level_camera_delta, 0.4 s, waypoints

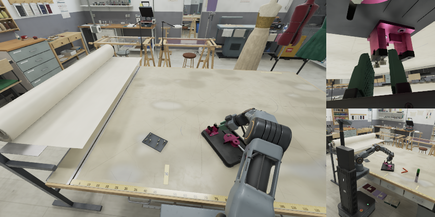R 391 641 580, -47 81 34, -57 2 -82, 23. Base. Camera 1502, 0 64 77, 100 0 0

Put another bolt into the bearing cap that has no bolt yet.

R499483500500500500496 B500500500
